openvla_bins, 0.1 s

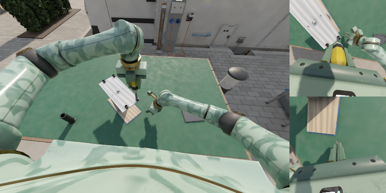R 21 102 689, -47 45 76, 46 -62 64, 2. L -47 -51 450, 1 54 84, 100 7 -5, 33. Base. Head 5 57. Camera 676, 0 -55 -84

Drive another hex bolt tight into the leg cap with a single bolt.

114 126 130 139 115 114 0 128 128 128 128 128 128 0 128 128 128 128 128
